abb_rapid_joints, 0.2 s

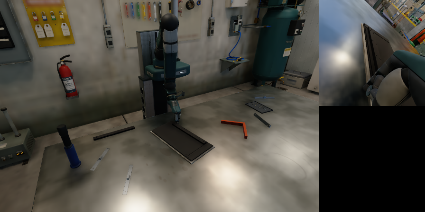R joints 17 49 141 -54 0, 438 -96 12, 11 -3 -99, 95 -29 11, 0, tips 21 44 80, 17 46 124, 6 44 74. Torso joints 645. Base. Camera 1212 -543 600, -81 35 -47, 42 91 -5
MoveAbsJ [16.6,49.2,141.4,-54.0,0.4], vmax, fine, tool0;
g_MoveTo 0.0;
Set_thumb [21.0,44.0,80.3];
Set_index [17.5,46.2,124.0];
Set_middle [6.3,43.6,74.1];
Set_torso [645.4];
Set_base [0.0,0.0,0.0];

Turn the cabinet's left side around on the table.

MoveAbsJ [17.6,49.8,140.8,-54.2,0.1], vmax, fine, tool0;
Set_thumb [20.7,44.0,80.7];
Set_index [15.4,55.3,127.0];
Set_middle [6.3,43.7,73.5];
